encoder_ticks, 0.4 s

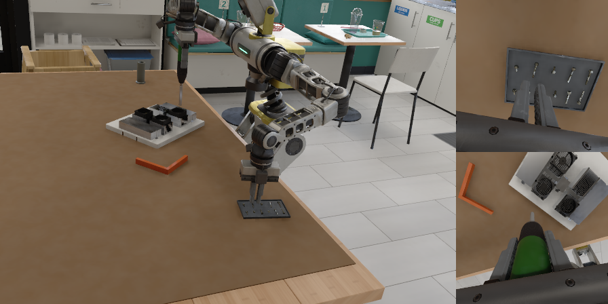R joints 112 -1 -81 76 -70 103 -94, 386 76 309, 0 -1 -100, -9 -100 1, 37. L joints 109 98 -122 87 -92 77 -117, 301 590 41, 0 0 -100, -96 28 0, 9. Torso joints 339. Base. Camera 946 1704 818, -39 -81 -44, -92 38 11
3324,2032,1125,2908,1252,3224,982,37,3292,3166,663,3033,1002,2925,711,9,339,0,0,2048

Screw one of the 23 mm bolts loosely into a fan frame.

3313,2007,1125,2885,1238,3215,921,0,3292,3167,663,3033,1003,2925,710,10,339,0,0,2048
